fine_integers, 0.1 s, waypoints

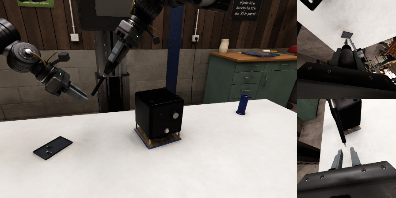R 399 -220 203, 3 71 -70, 99 -9 -5, 24. L 416 -100 335, -8 -56 -82, 71 -62 35, 35. Base. Camera 1010 -241 447, -83 38 -40, 41 91 2
39913,-21994,20252,-18525,-16503,-7186,2395,41615,-9953,33454,24048,9631,-4003,3539,0,0,0

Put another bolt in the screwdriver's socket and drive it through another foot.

39279,-24262,20835,-21261,-12951,-5343,2395,44177,-6926,37710,26473,8244,-2388,22,5,-2,10
